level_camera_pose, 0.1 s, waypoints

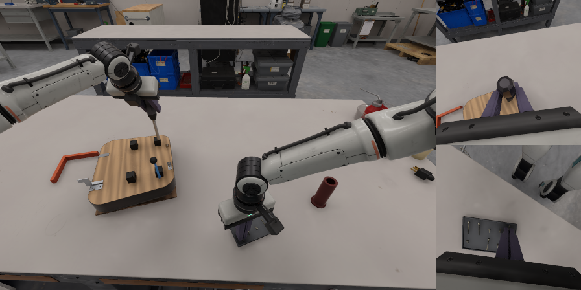R 68 556 251, 0 100 0, -93 0 -36, 2. L -229 342 592, 1 80 61, 100 1 -3, 31. Base. Camera 571, 0 65 76, 100 0 0
R517639313500600500407500464002 L443586398501580561600501497031 B500500500

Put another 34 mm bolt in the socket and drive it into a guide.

R517639313500600501407500464000 L443587398502580560600500497021
